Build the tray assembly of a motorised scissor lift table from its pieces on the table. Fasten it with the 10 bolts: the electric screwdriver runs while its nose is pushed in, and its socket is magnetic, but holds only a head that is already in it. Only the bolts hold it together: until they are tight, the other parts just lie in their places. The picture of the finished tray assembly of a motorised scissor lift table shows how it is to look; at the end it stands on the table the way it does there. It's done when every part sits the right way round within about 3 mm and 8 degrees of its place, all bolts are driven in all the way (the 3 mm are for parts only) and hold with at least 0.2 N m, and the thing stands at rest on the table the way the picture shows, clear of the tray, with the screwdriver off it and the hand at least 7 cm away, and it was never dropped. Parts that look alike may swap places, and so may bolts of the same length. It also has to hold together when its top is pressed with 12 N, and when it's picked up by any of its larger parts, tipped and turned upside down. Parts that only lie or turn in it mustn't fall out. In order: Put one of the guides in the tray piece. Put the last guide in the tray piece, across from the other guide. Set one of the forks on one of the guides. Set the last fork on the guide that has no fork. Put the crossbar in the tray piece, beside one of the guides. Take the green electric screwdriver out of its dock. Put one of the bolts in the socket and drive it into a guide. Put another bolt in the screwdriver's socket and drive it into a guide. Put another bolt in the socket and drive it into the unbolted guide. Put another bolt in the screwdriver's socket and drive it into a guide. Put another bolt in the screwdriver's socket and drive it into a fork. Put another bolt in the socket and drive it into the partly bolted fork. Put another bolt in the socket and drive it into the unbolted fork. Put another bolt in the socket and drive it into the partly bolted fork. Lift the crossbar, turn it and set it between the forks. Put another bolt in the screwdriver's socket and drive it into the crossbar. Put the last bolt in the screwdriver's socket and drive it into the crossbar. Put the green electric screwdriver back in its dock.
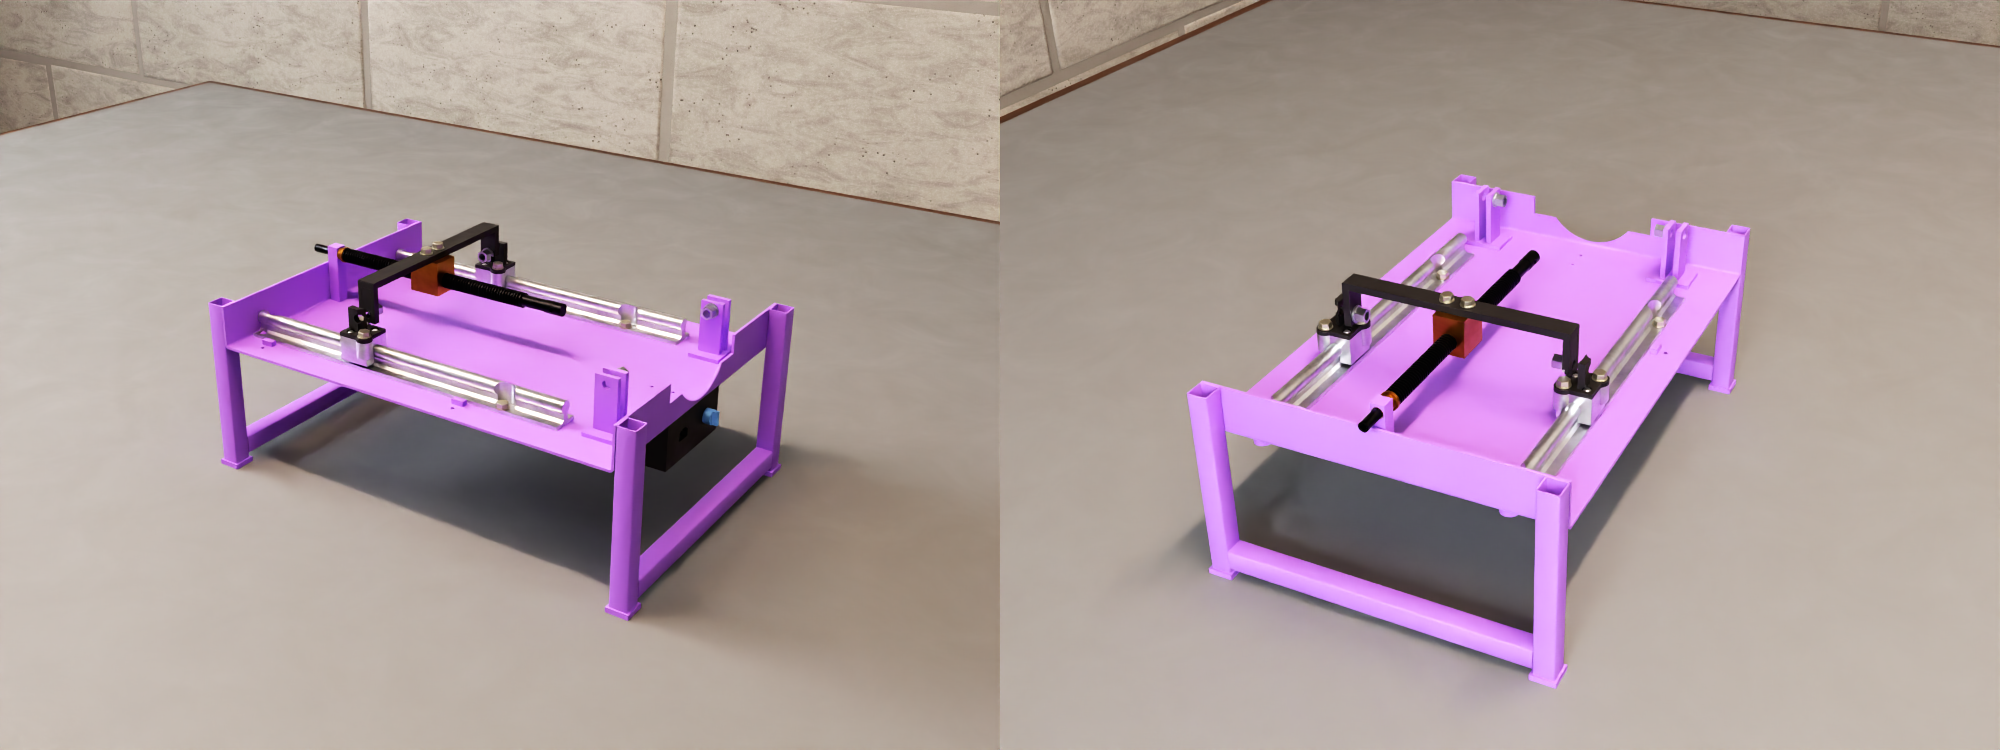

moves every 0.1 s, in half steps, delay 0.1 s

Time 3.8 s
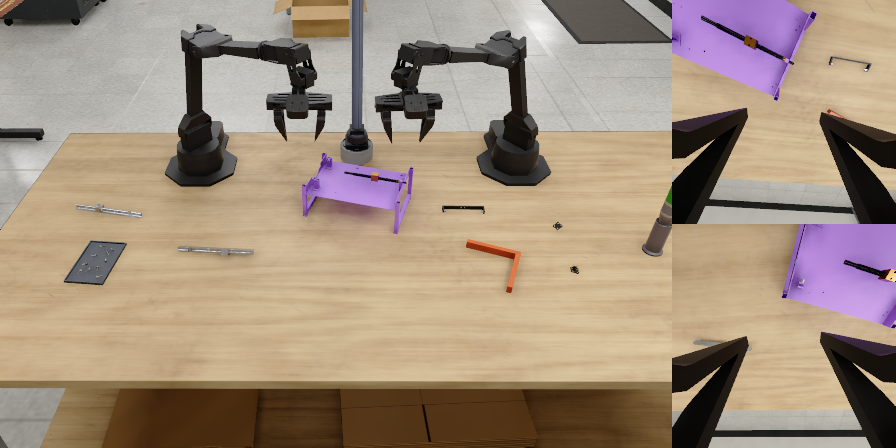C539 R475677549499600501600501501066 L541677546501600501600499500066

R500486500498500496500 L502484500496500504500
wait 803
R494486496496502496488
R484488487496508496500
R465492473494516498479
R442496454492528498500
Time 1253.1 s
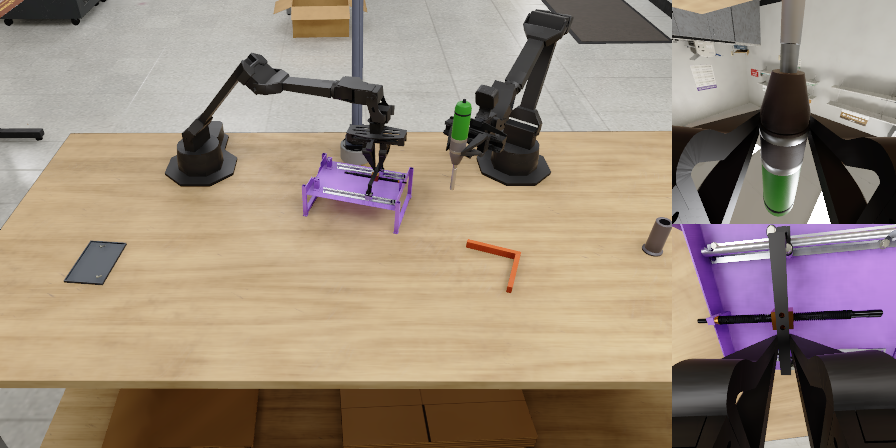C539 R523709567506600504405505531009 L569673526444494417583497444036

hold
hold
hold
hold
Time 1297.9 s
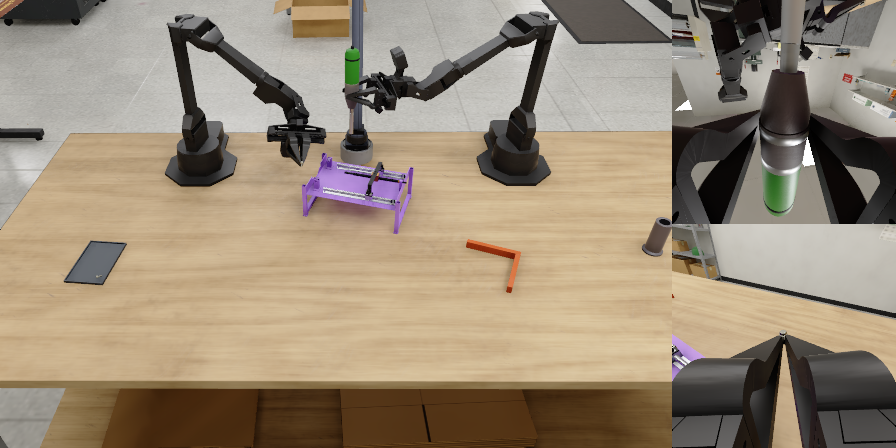C539 R477694550519532407404487476002 L505664578404493472529496404036

R584494627487444476500
R574496630491446478500
R566500630493446480500
R560500614497450482500
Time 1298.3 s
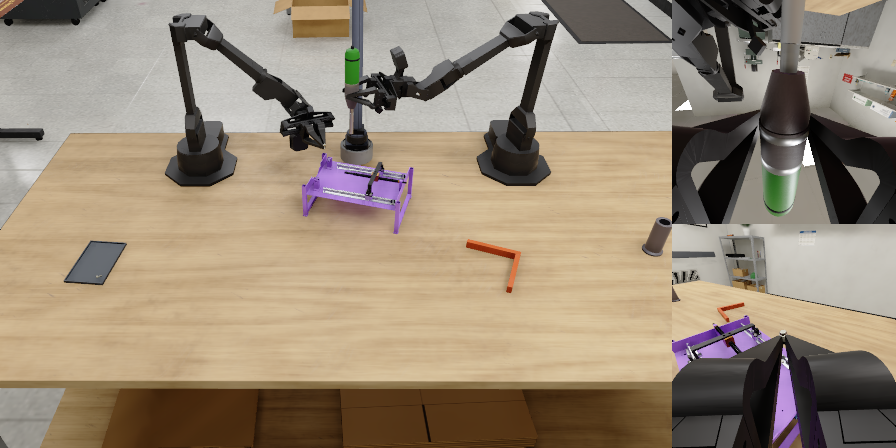C539 R490694571549522415414498450002 L505664578404493472529496404036

R557500592499456484500
R562494546500470488500
R564492506498482492500
R559488478
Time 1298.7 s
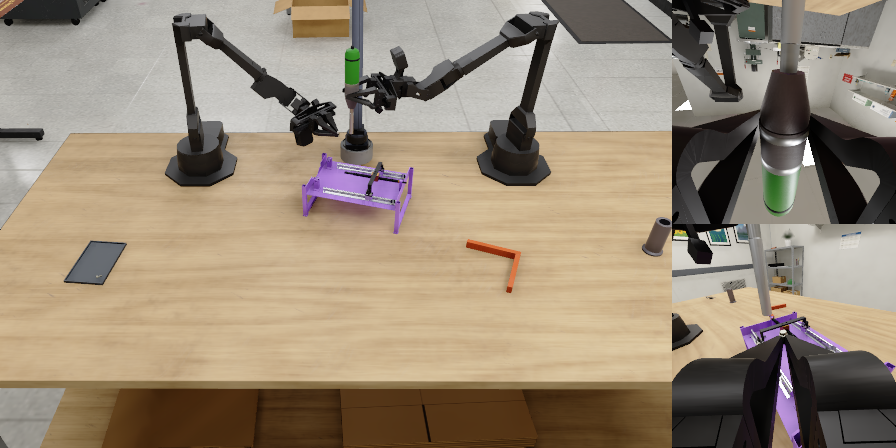C539 R499695584567518428427504432002 L505664578404493472529496404036

R547486468
R531486477500498494500
hold
R512484498
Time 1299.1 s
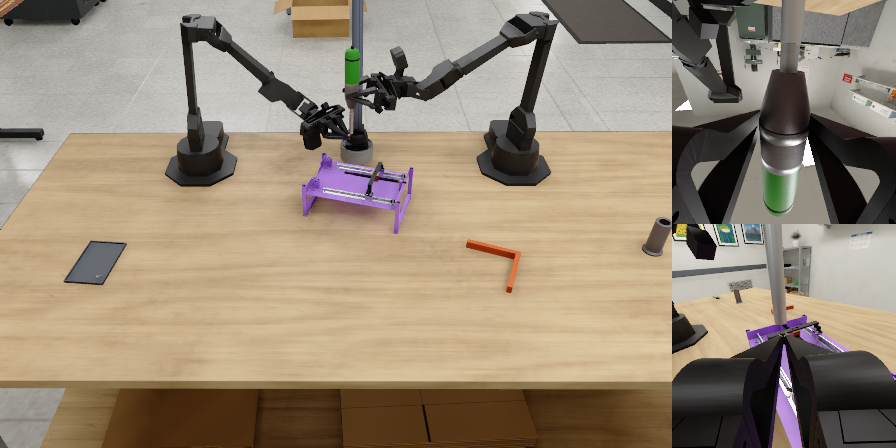C539 R505695580569517429428504431002 L505664578404493472529496404036

R506482500
hold
hold
R504480500
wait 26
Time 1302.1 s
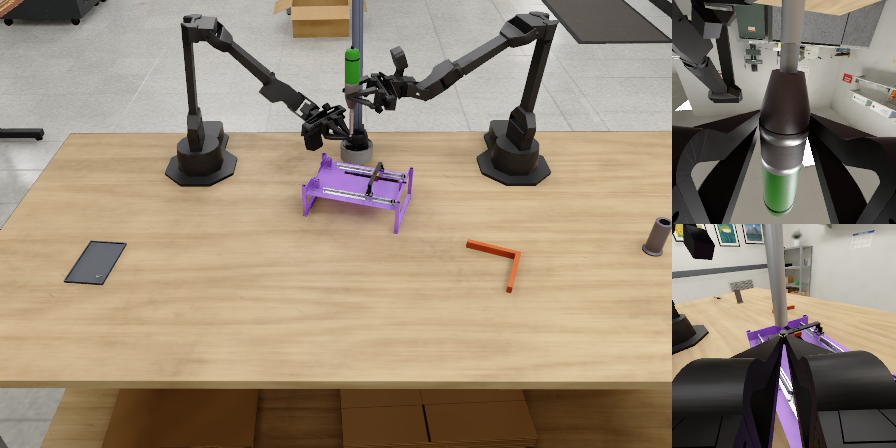C539 R506695580569517430428505430002 L505664578404493472529496404036

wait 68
L502464500
L500472500498500508500
L496476500
L496478500
L496476500
L500466500498500510500
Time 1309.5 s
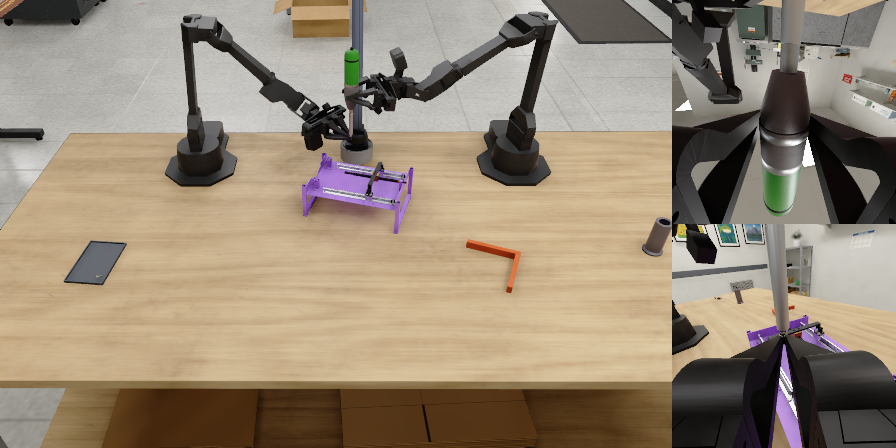C539 R506695580569517430428505430002 L505665578404494472529496404036

L504458502
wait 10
L504458502
L500466502
L498476500496500506500
R504470500498500492500 L496494500498502502500
R506458500496500488500 L494512502498502496500
R506454500 L496514500498502494500
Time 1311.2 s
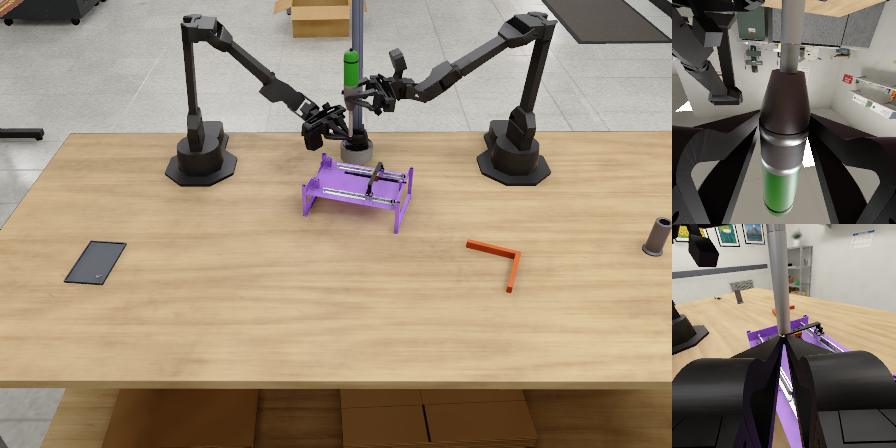C539 R506695580569517430428505430002 L504666578404494472528495404036

R508452500496498486500 L496516500500500494500
hold
L498508498
R506462502496500490500 L500492498500500502500
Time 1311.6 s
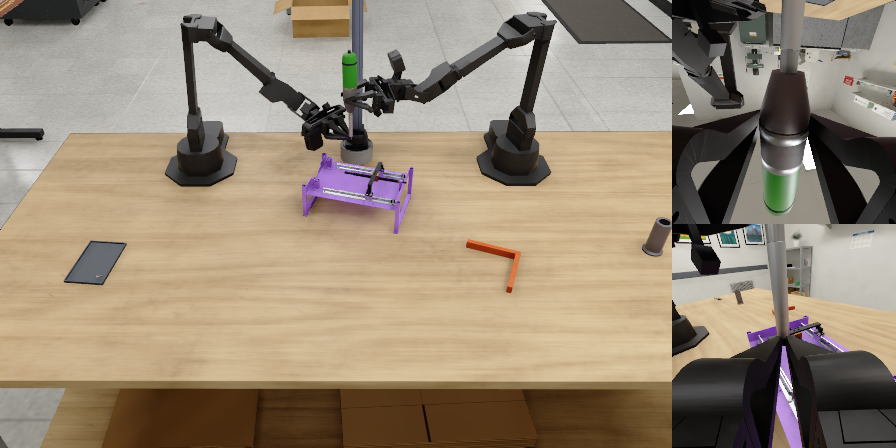C539 R506695579569516430428505430002 L504667578404496472528494404036

R504472502498500494500 L500480498500500506500
R504474502 L500478500
L500478500
L500478500498500506500
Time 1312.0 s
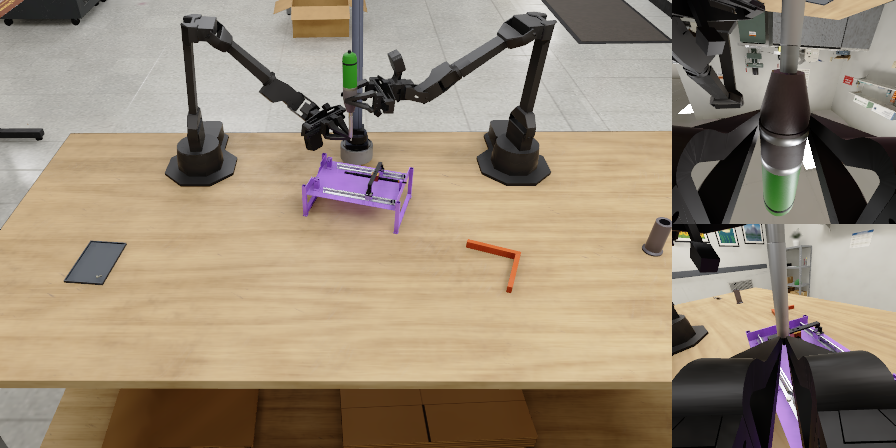C539 R505695579569517430428505431002 L504667578404495472528495404036

hold
R506472502
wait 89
R506474502 L500476500
R504478502498498494500 L502466500498500508500
R504482502500500496515 L504460500498500510500
R504482502500500496513 L504458500
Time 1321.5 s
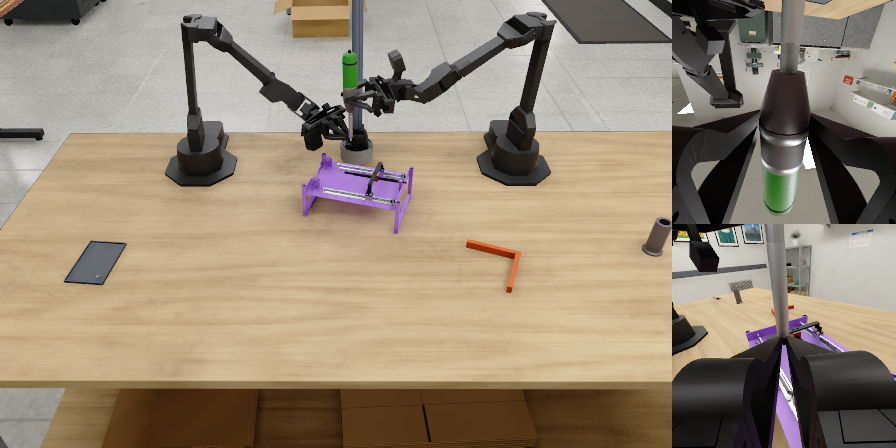C539 R505695579569517430428505431002 L504667578404495472528495404036

hold
R504482502 L504458500496500510500
R500480506
R490478514 L504460500
R477476523 L502462500
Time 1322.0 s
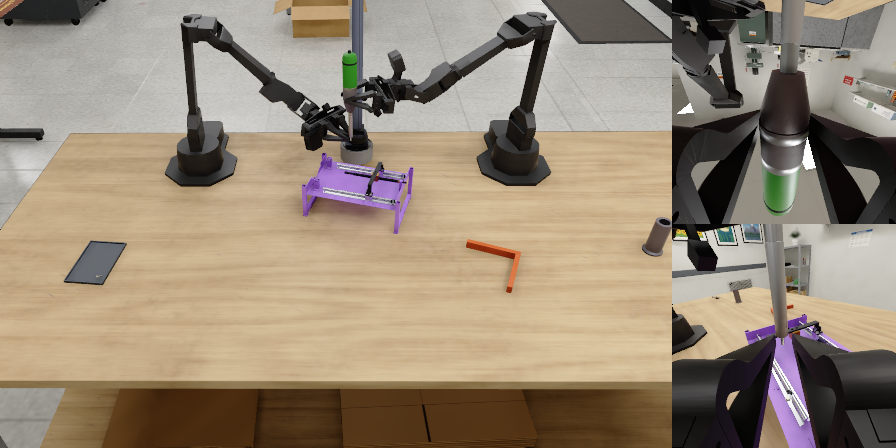C539 R505695580569518429428505431015 L504667578404495472528495404036

R457476525504500492500
R446482512510500490500 L506460496
R447494476522502485500 L516456485496496512500
R456508441530504485500 L527456469496490512500
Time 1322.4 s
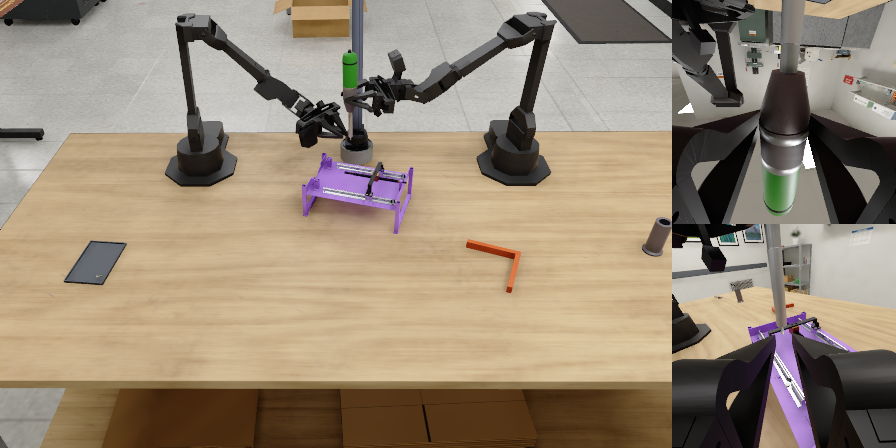C539 R499695583569519430428508431015 L504667578404495472528495404036

R463516419532504485500 L542460447496484514500
R467516421528506489500 L556462430496480514500
R472510441522504491500 L567462416496476514500
R479502461514502494500 L575466413496474514500
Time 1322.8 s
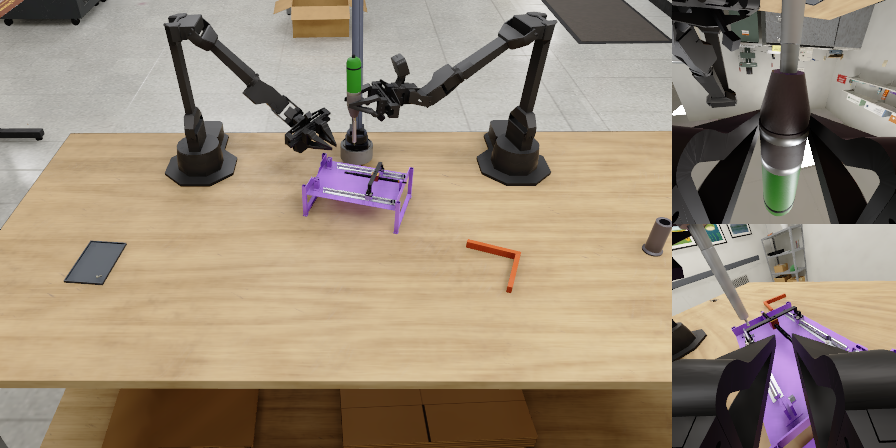C539 R493700571568527432427525437015 L509668570406494465535495406036

R487496478 L573468419496476514500
L564476434496480512500
R500488498500498496500 L548494450496484510500
R504486500 L531510467496490508500
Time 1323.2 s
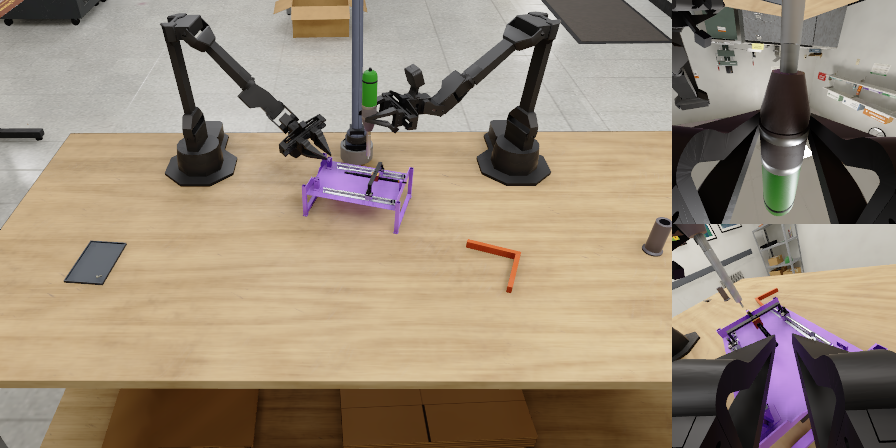C539 R491702567568529432426528439015 L518671558411494454546496411036

L517516483496494506500
L506520494498498504500
hold
hold
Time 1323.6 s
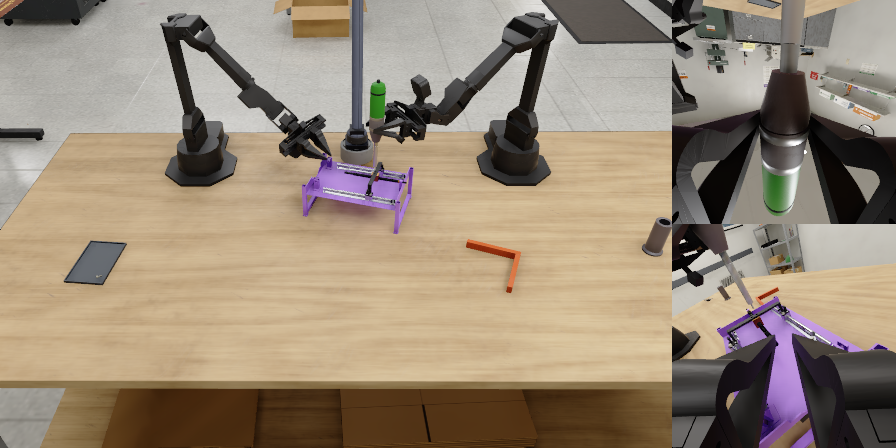C539 R491702567568529433427528438015 L522677554413494450550496413036

L502474500496500508500
L502466500
hold
hold
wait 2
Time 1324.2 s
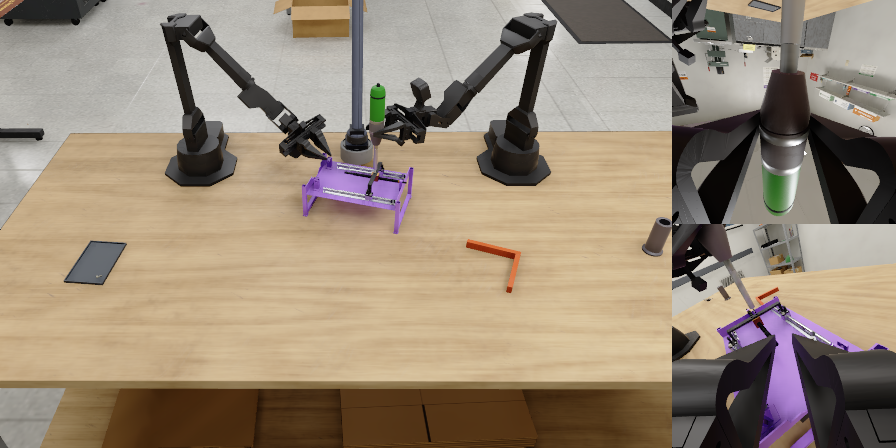C539 R491702567568529433427528438015 L522677554413494450550496413036

L502464500
hold
L502464500494500510500
hold
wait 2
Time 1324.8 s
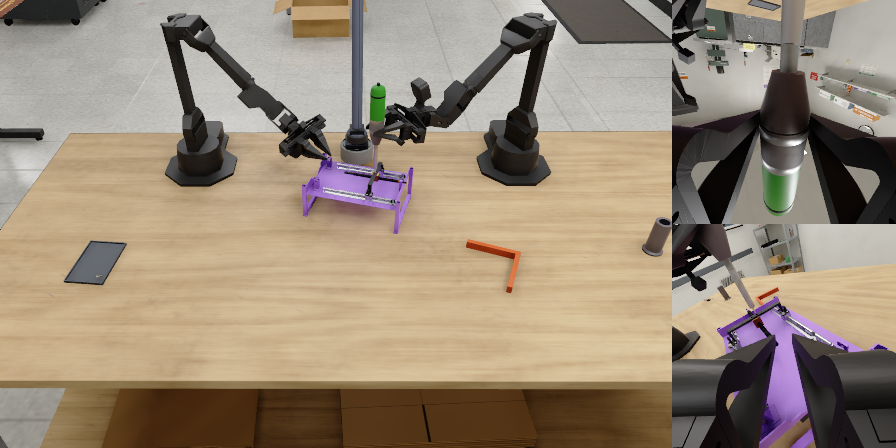C539 R491702567568529433427528438015 L522677554413493450550496413036

hold
hold
hold
hold
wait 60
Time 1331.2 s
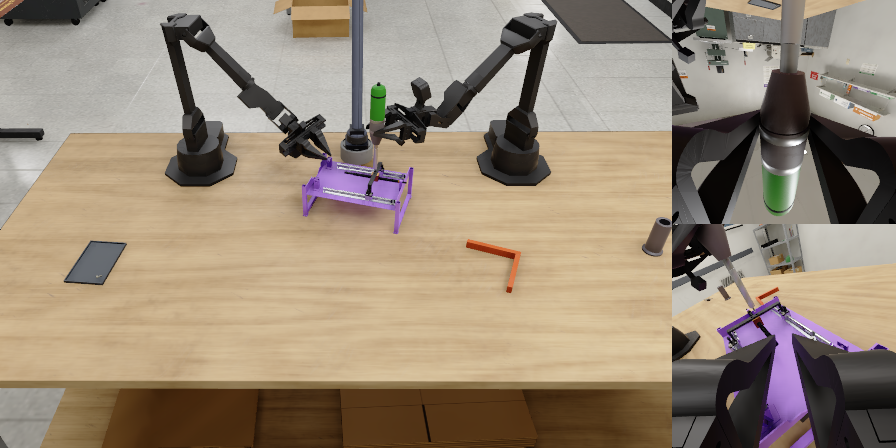C539 R491702567568530433427528438015 L522677554413493450550496413036

hold
hold
hold
hold
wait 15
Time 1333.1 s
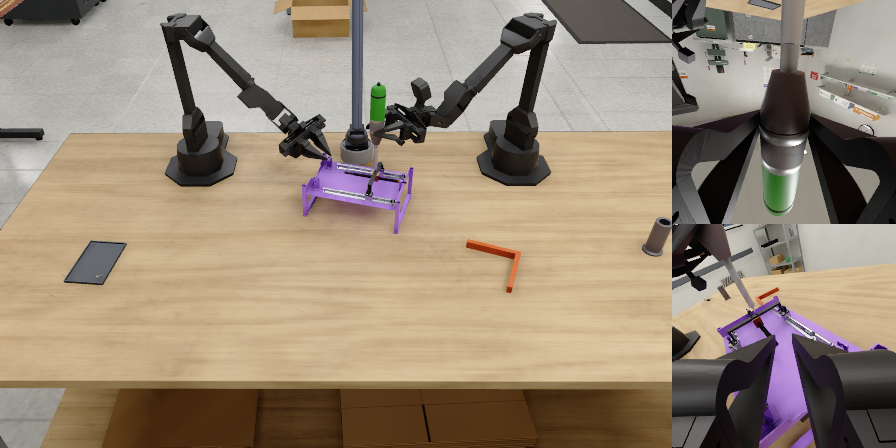C539 R491702567568530433427528438015 L522677554413493450550496413036

hold
L500474498498500506500
L500480496
L498482496
L500482496498498506500
L498482496
L498480496
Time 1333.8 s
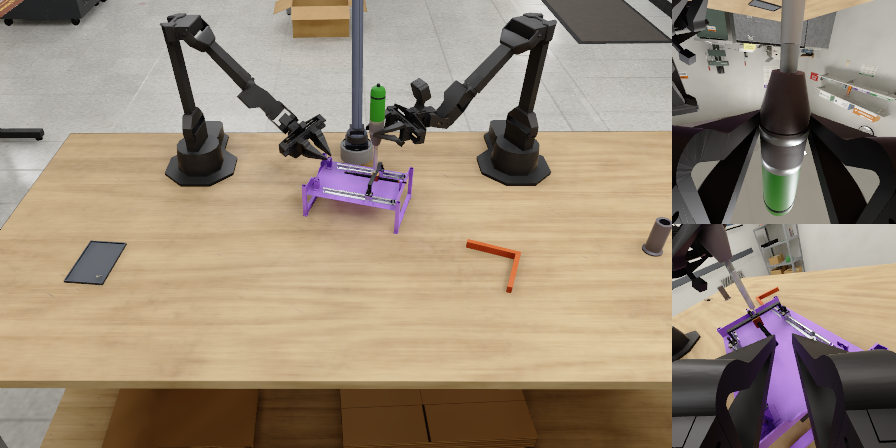C539 R491702567568530433427528438015 L522678554414494450550497414036

L496482498496500504500
L496482498
L496484498496500504500
L496484498496500502500
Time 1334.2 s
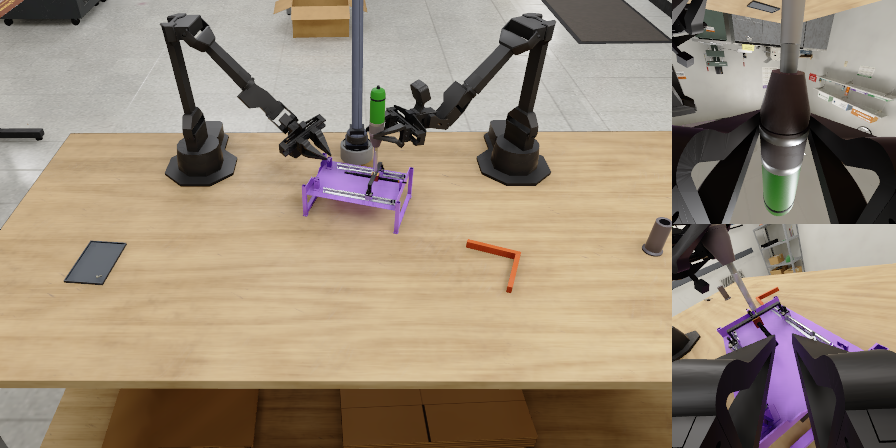C539 R491702567568530433427528438015 L522679553414494450550497414036

L496484498498500504500
hold
L498482498
L498480500
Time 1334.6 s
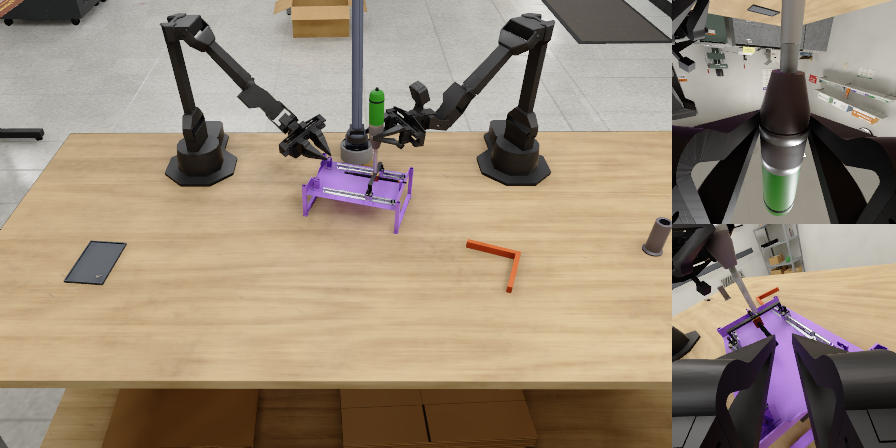C539 R491702567568530433427528438015 L521680553414495450550496414036

hold
hold
hold
hold
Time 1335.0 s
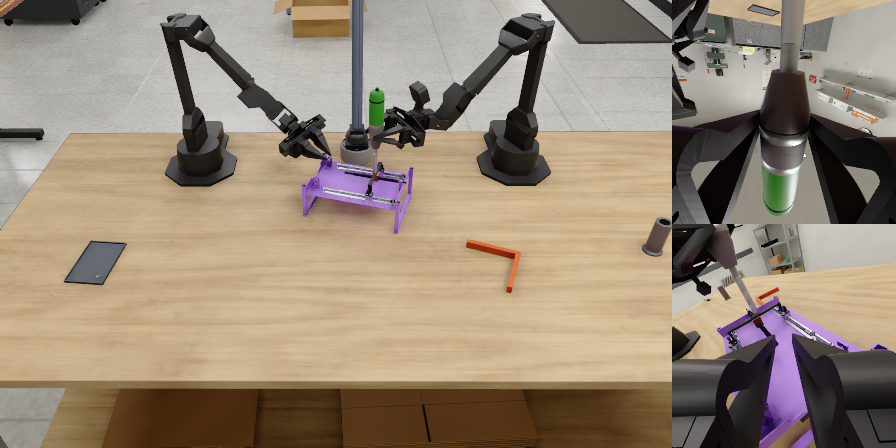C539 R491702567568530433427528438015 L521680553414495450550497414036

hold
hold
hold
hold
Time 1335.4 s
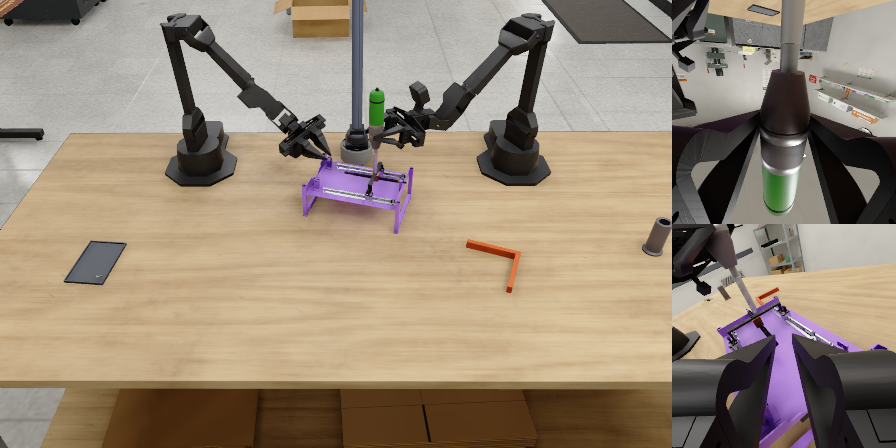C539 R491702567568530433427528438015 L521680553414495450550497414036

hold
hold
hold
hold
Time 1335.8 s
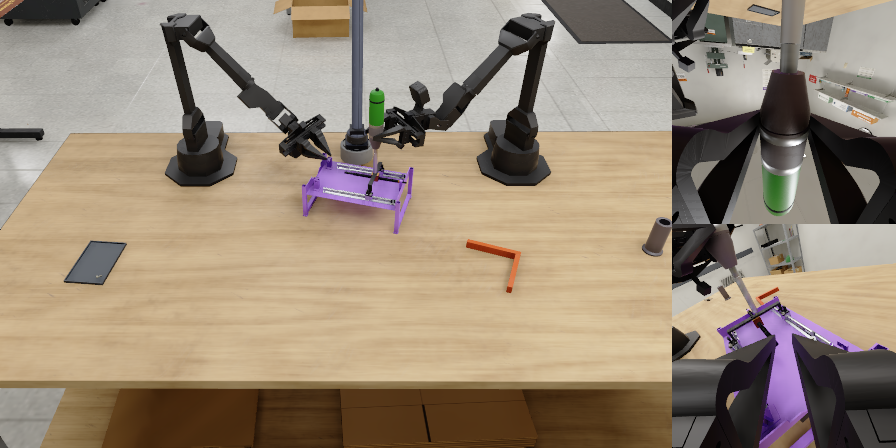C539 R491702567568530433427528438015 L521680553414495450550497414036

hold
hold
hold
hold
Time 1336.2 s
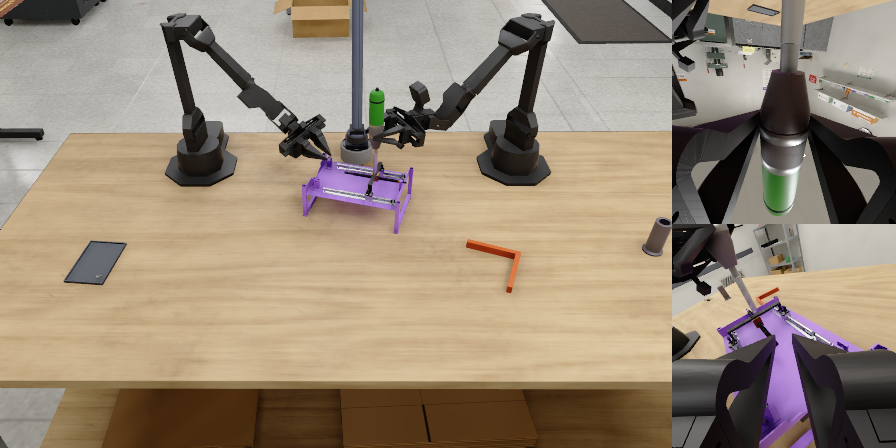C539 R491702567568530433427528438015 L521680553414495450550497414036

hold
hold
hold
hold
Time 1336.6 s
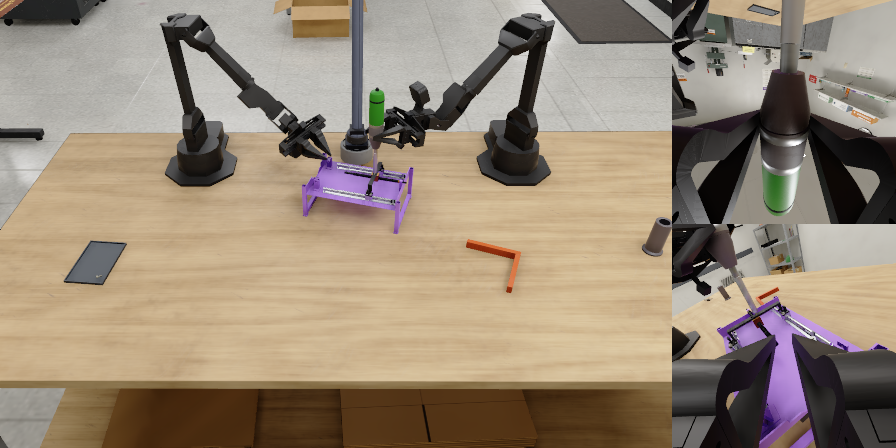C539 R491702567568530433427528438015 L521680553414495450550497414036

hold
hold
hold
hold
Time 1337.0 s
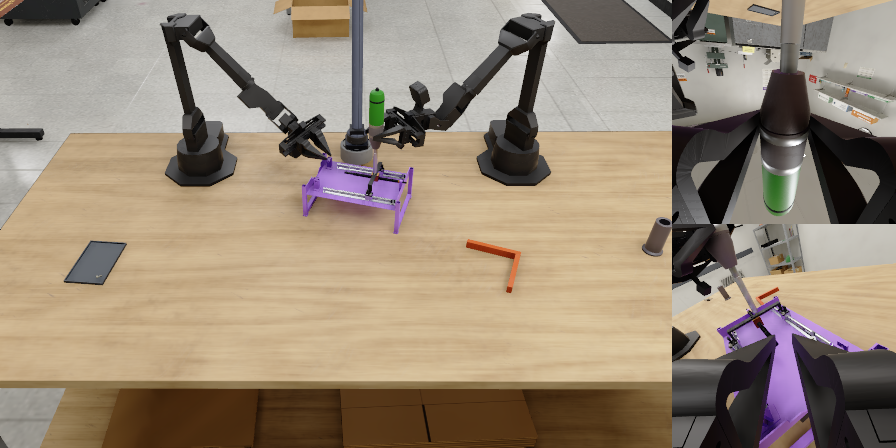C539 R491702567568530433427528438015 L521680553414495450550497414036

hold
hold
hold
hold
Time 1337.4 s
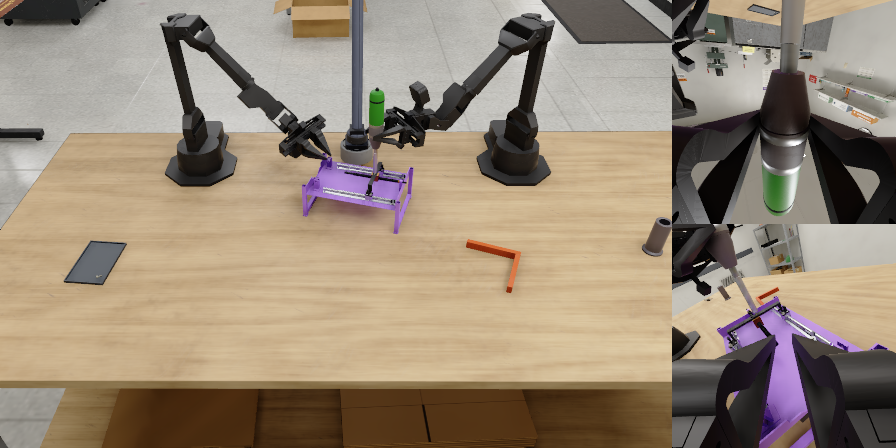C539 R491702567568530433427528438015 L521680553414495450550497414036

hold
hold
hold
hold
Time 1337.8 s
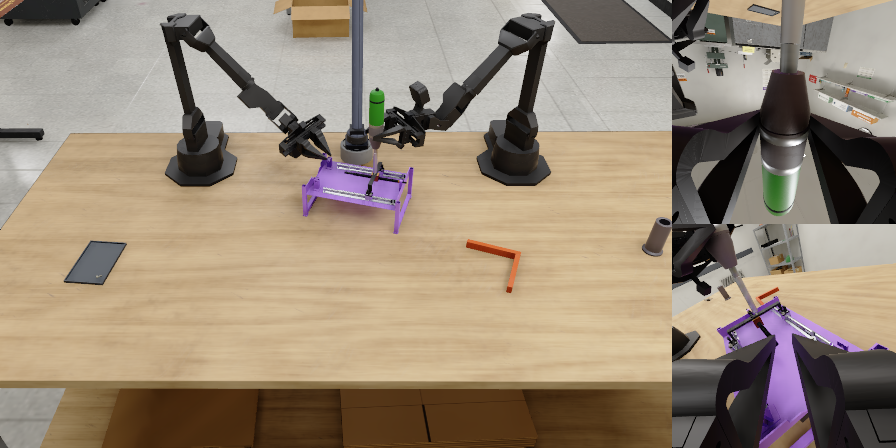C539 R491702567568530433427528438015 L521680553414495450550497414036

hold
hold
hold
hold
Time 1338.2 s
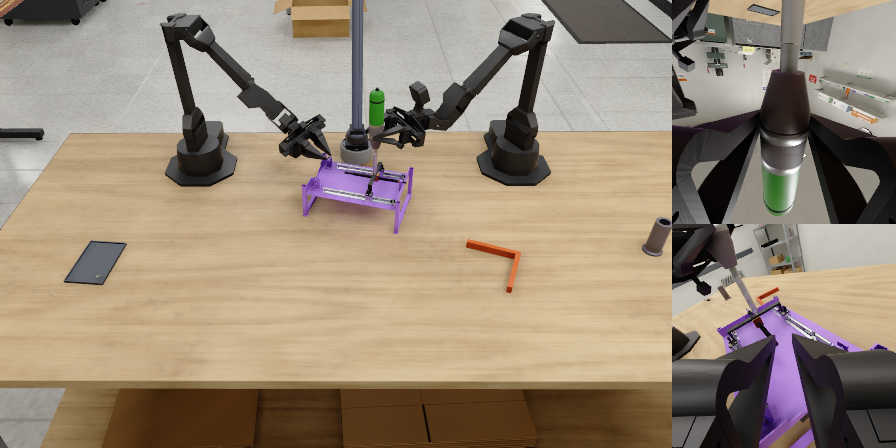C539 R491702567568530433427528438015 L521680553414495450550497414036

hold
hold
hold
hold
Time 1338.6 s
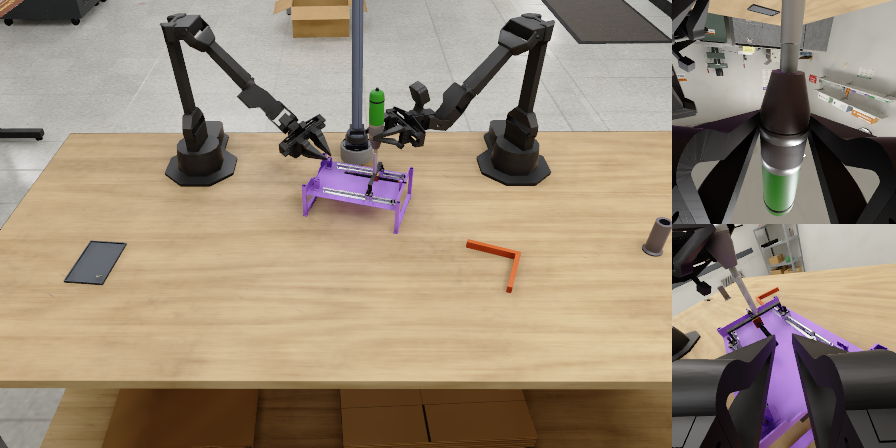C539 R491702567568530433427528438015 L521680553414495450550497414036

L498480500498500504500
hold
hold
hold
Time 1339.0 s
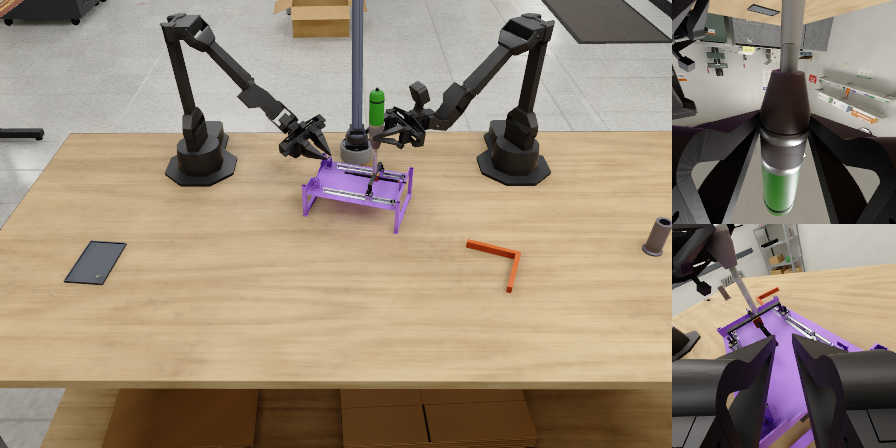C539 R491702567568530433427528438015 L521680553414495450551497414036

hold
hold
hold
hold
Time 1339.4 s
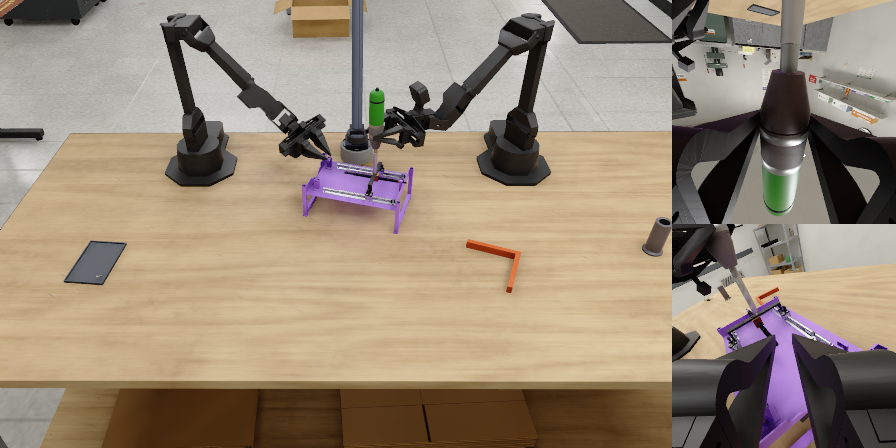C539 R491702567568530433427528438015 L521680553414495450551497414036

hold
hold
hold
hold
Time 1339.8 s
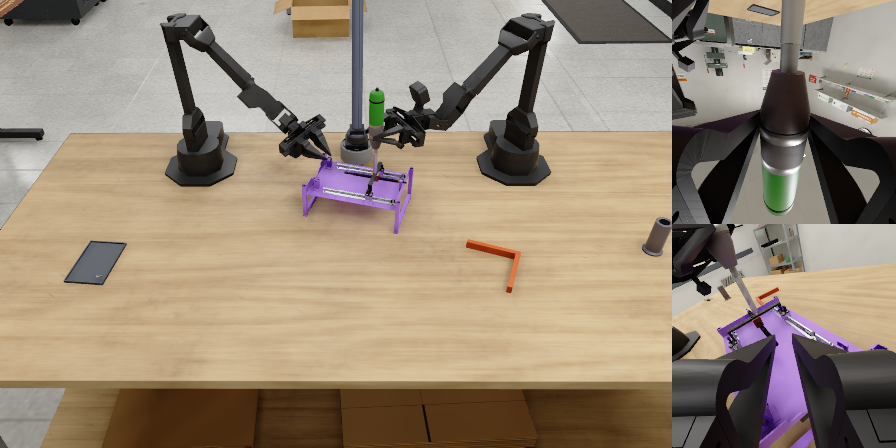C539 R491702567568530433427528438015 L521680553414495450551497414036

hold
hold
hold
hold
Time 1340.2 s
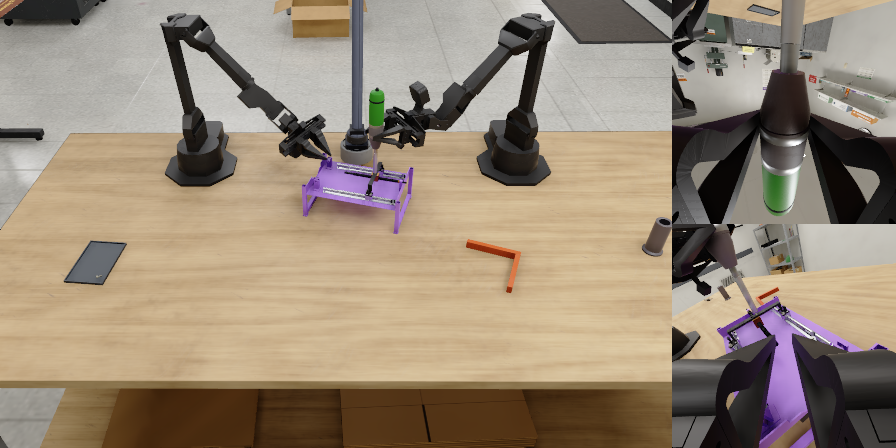C539 R491702567568530433427528438015 L521680553414495450551497414036

hold
hold
hold
hold
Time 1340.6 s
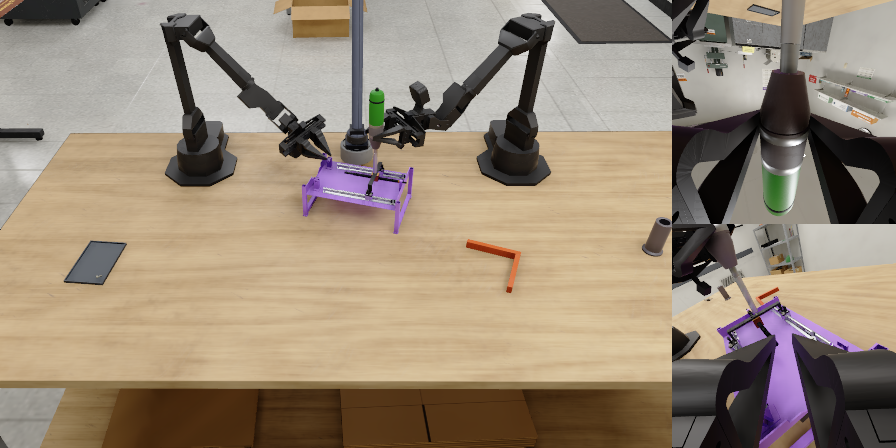C539 R491702567568530433427528438015 L521680553414495450551497414036

hold
hold
hold
hold
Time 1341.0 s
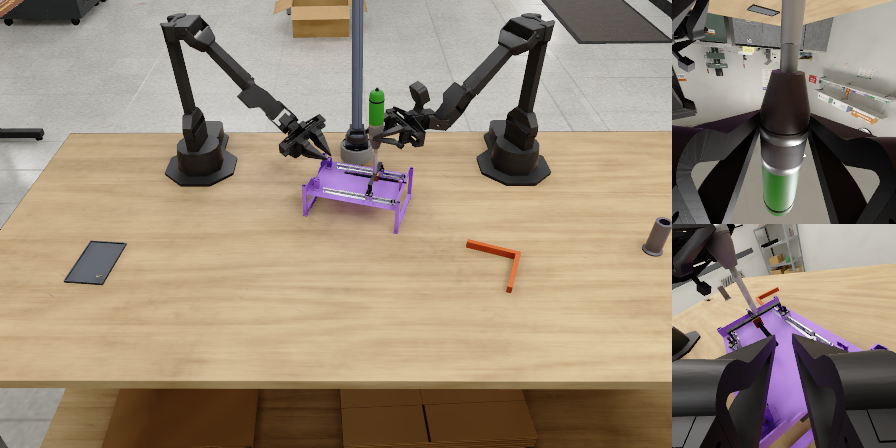C539 R491702567568530433427528438015 L521680553414495450551497414036

hold
hold
hold
hold
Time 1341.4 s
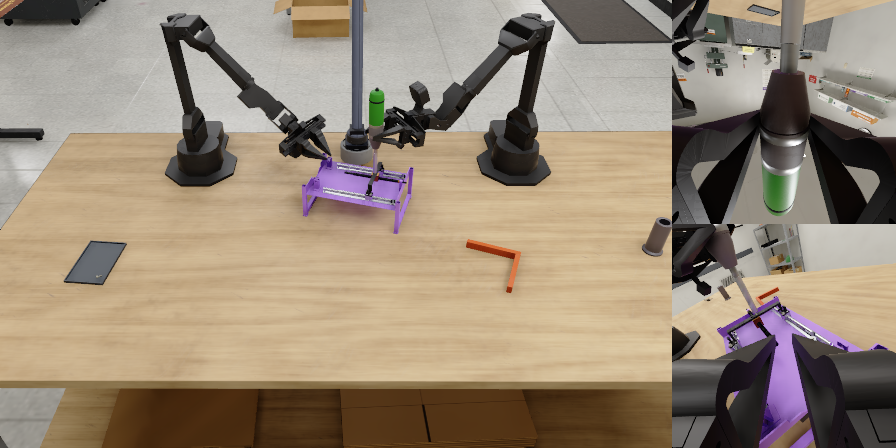C539 R491702567568530433427528438015 L521680553414495450551497414036

hold
hold
hold
hold
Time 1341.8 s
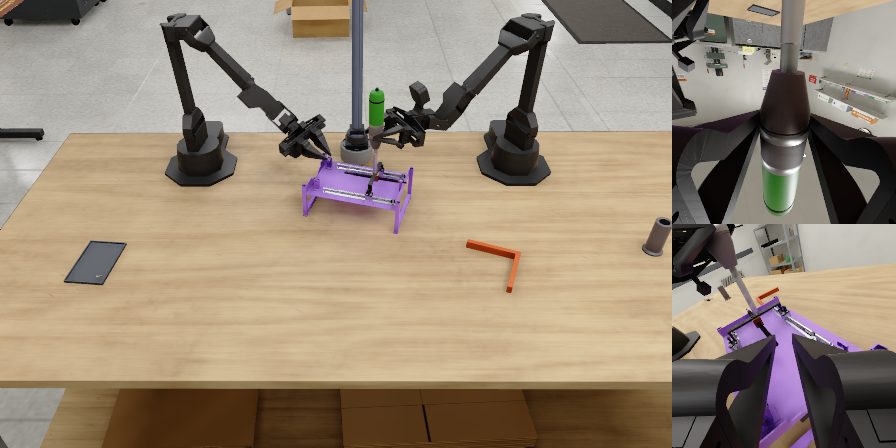C539 R491702567568530433427528438015 L521680553414495450551497414036

hold
hold
hold
hold
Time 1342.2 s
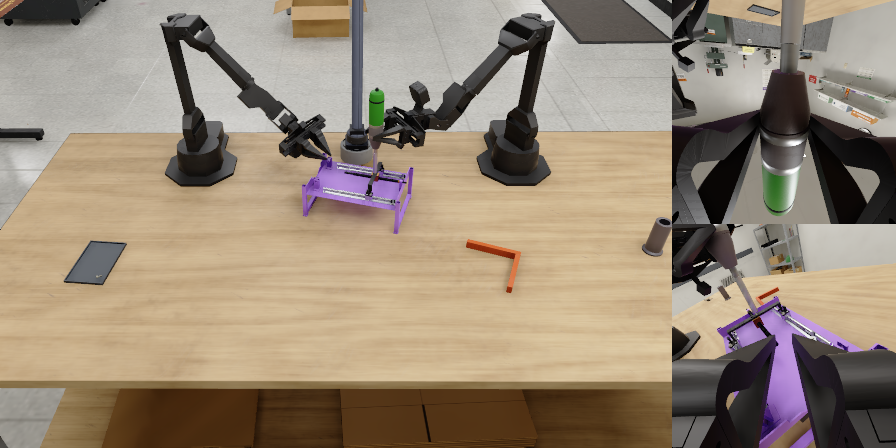C539 R491702567568530433427528438015 L521680553414495450551497414036

hold
hold
hold
hold
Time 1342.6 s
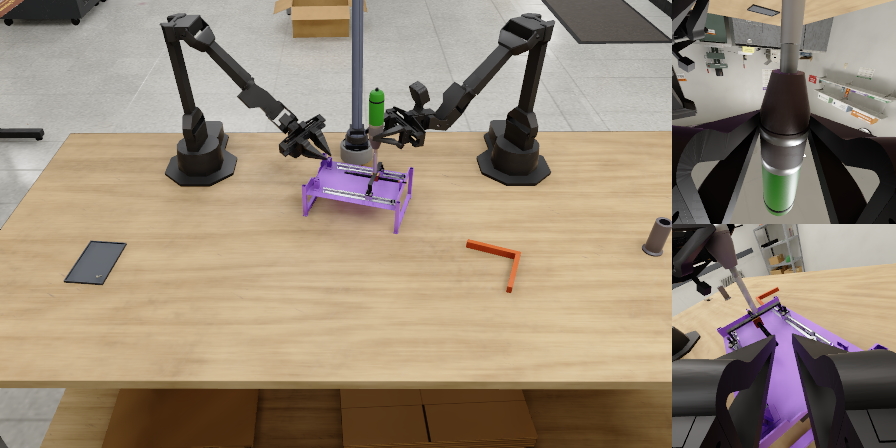C539 R491702567568530433427528438015 L521680553414495450551497414036

hold
hold
hold
hold
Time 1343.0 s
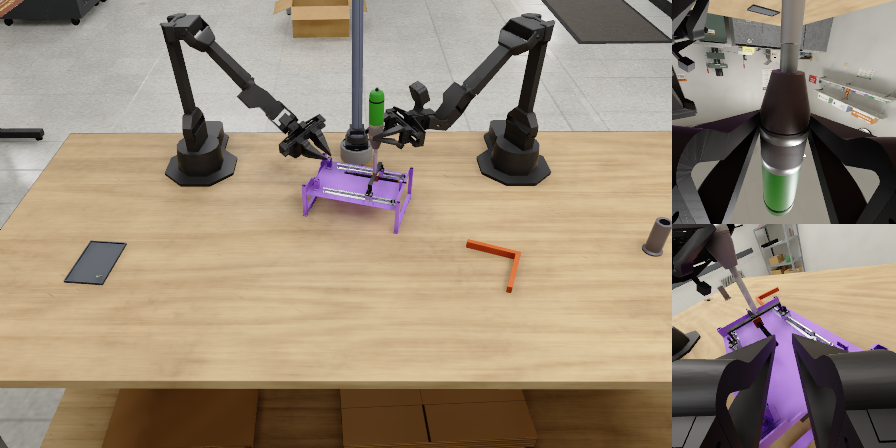C539 R491702567568530433427528438015 L521680553414495450551497414036

hold
hold
hold
hold
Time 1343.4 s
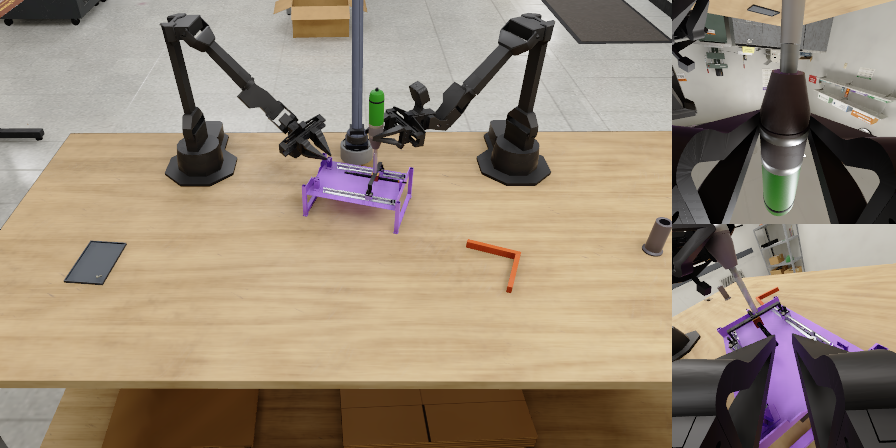C539 R491702567568530433427528438015 L521680553414495450551497414036

hold
hold
hold
hold
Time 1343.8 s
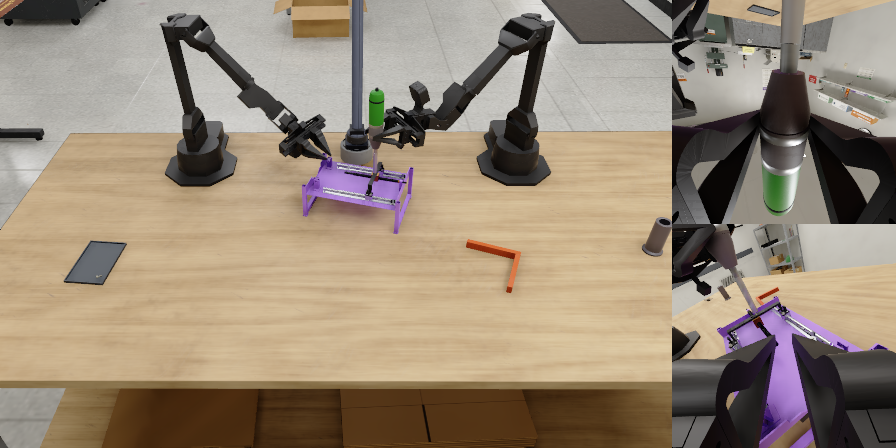C539 R491702567568530433427528438015 L521680553414495450551497414036

hold
L500470502496500506500
L502454504492502510500
L504448506
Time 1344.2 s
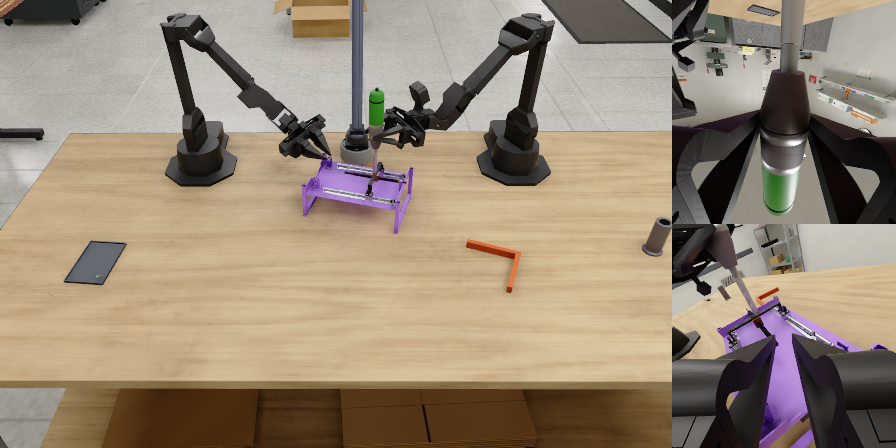C539 R491702567568530433427528438015 L521680553414495450551497414036

hold
L504456502
L500472498496500508500
L498480498498500506500
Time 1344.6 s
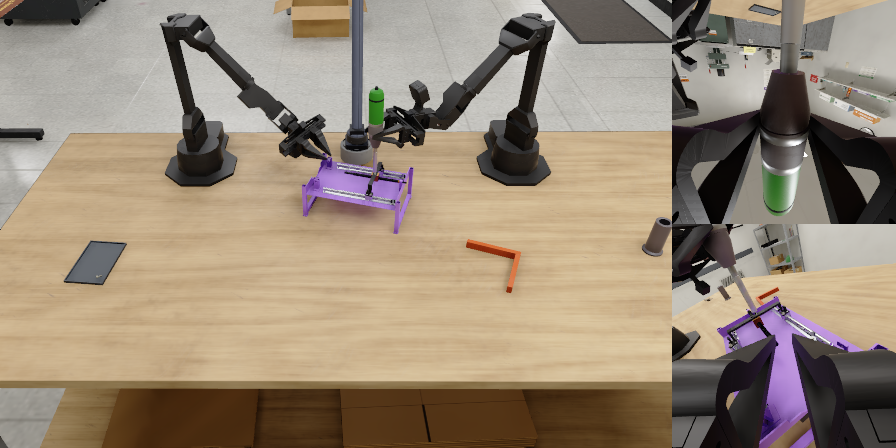C539 R491702567568530433427528438015 L521679554413495451550496413036

L498484496496500504500
L498486496
L498486498498500504500
hold
